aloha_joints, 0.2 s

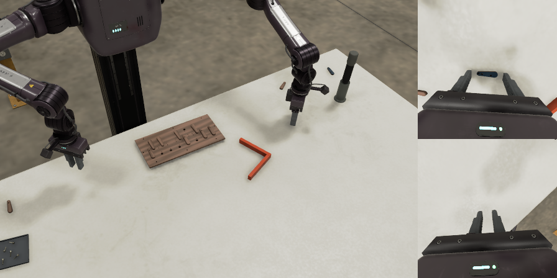R joints 98 73 -114 116 -75 -5 2, 389 -330 94, 0 0 -100, -76 -65 0, 21. L joints 81 57 -106 60 -68 7 139, 518 483 24, 0 0 -100, 69 -73 0, 72. Torso joints 707. Base. Camera 1348 -391 1148, -58 34 -74, 51 86 0
[1.416, 0.989, -1.842, 1.046, -1.178, 0.120, 2.420, 0.66, 1.714, 1.276, -1.981, 2.024, -1.303, -0.087, 0.027, 0.19, 0.707, 0.000, 0.000, 0.000]

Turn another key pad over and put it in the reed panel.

[1.397, 0.980, -1.841, 1.032, -1.162, 0.123, 2.417, 0.66, 1.714, 1.276, -1.981, 2.024, -1.303, -0.087, 0.027, 0.19, 0.707, 0.000, 0.000, 0.000]
